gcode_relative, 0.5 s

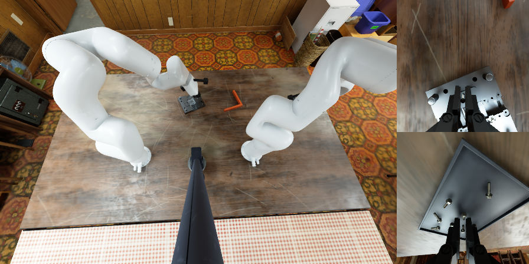R 337 -720 34, -11 -32 -94, 95 -31 0, 8. L 434 -23 75, 0 -42 -91, -100 0 0, 6. Camera -104 -3 782, 36 -2 -93, -5 -100 0

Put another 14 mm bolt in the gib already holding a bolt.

T1 G91 G1 X0.1 Y-0.1 Z-3.9 A0.0 B-0.1 C-1.6 S9.0
T2 G91 G1 X-1.1 Y-2.0 Z-1.5 A0.0 B0.0 C0.0 S0.3
